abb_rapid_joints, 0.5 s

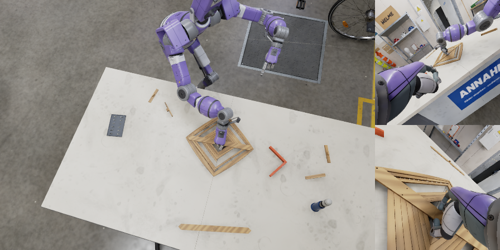R joints 80 19 -24 69 -1 -93 57, 660 -297 11, -8 -3 -100, 65 -76 -3, 15, tips 17 26 107, 17 67 108, 7 45 63, -10 44 55. L joints 67 54 -16 114 88 -75 -21, 500 192 164, 11 -18 -98, -52 83 -21, 0, tips 32 -78 95, 29 -110 122, 6 -40 64, -10 -38 59. Torso joints 328. Base. Camera 1059 -780 1689, -34 22 -92, 61 79 -3
T_ROB_R: MoveAbsJ [80.0,18.7,-24.5,68.6,-1.4,-93.4,56.5], vmax, fine, tool0;
T_ROB_R: g_MoveTo 15.0;
T_ROB_R: Set_thumb [16.8,26.1,106.8];
T_ROB_R: Set_index [17.2,67.4,107.6];
T_ROB_R: Set_middle [6.5,44.8,62.7];
T_ROB_R: Set_ring [-10.1,43.6,55.4];
T_ROB_L: MoveAbsJ [67.5,53.9,-16.4,114.1,87.7,-75.5,-20.8], vmax, fine, tool0;
T_ROB_L: g_MoveTo 0.0;
T_ROB_L: Set_thumb [32.4,-77.7,94.6];
T_ROB_L: Set_index [28.6,-109.9,121.7];
T_ROB_L: Set_middle [5.5,-40.5,63.6];
T_ROB_L: Set_ring [-10.0,-37.9,59.0];
Set_torso [328.2];
Set_base [0.0,0.0,0.0];

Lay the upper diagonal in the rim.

T_ROB_R: MoveAbsJ [79.8,18.6,-24.5,68.0,-1.6,-92.7,56.7], vmax, fine, tool0;
T_ROB_R: g_MoveTo 16.5;
T_ROB_R: Set_thumb [17.1,24.4,107.1];
T_ROB_R: Set_index [17.3,68.7,107.4];
T_ROB_R: Set_middle [6.3,44.8,62.6];
T_ROB_R: Set_ring [-10.1,43.0,55.7];
T_ROB_L: Set_thumb [32.4,-78.1,95.1];
T_ROB_L: Set_index [28.8,-109.0,121.5];
T_ROB_L: Set_middle [5.5,-40.5,63.5];
T_ROB_L: Set_ring [-10.0,-38.0,58.9];
